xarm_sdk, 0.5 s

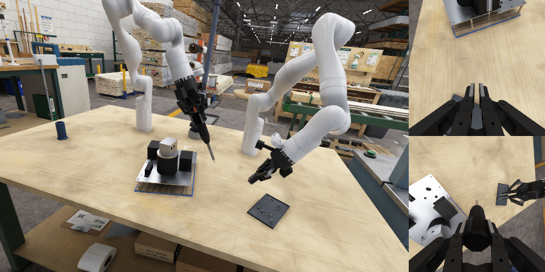R 423 124 271, 0 45 -90, 31 85 42, 34. L 462 370 100, 1 -57 -82, -99 8 -6, 8. Camera 1110 328 501, -89 -22 -39, -28 95 10
right.set_servo_cartesian([423.2, 124.3, 271.2, 154.7, -8.1, 163.5])
right.set_gripper_position(337)
left.set_servo_cartesian([462.4, 370.1, 100.0, -175.7, -34.8, -97.0])
left.set_gripper_position(80)

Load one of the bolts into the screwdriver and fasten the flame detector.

right.set_servo_cartesian([346.7, 37.5, 302.5, 168.3, -2.8, 168.2])
right.set_gripper_position(240)
left.set_servo_cartesian([449.2, 417.4, 84.7, -175.4, -15.4, -107.0])
left.set_gripper_position(90)
